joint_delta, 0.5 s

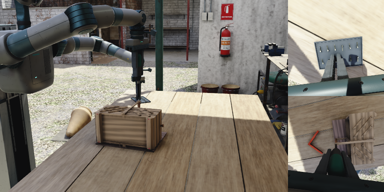R joints 111 6 -98 81 -69 87 -87, 607 60 1060, 0 0 -100, -34 -94 0, 32. L joints 59 84 -77 98 -96 72 -129, 460 615 775, -1 0 -100, 59 -81 0, 7. Torso joints 661. Base. Camera 962 -1292 1329, -23 94 -26, 97 23 -2

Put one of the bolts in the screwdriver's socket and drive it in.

R495501497505495495503490 L500500500500499499500501 B500500500
